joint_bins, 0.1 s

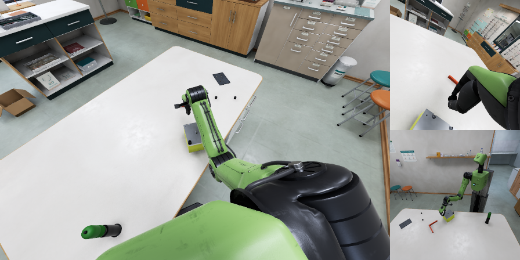R joints 25 3 95 -83 4, 608 -183 931, 1 -1 -100, 100 -8 1, 6, tips 16 30 124, 16 58 126, 7 45 63, -10 44 56. Torso joints 762. Base. Head -22 56. Camera 116 -27 1505, 52 -21 -83, -38 -93 0

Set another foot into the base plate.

124 125 132 128 123 0 128 128 128 128 128 128 128 128 128 128 128 128 128 128 128 128 128 128
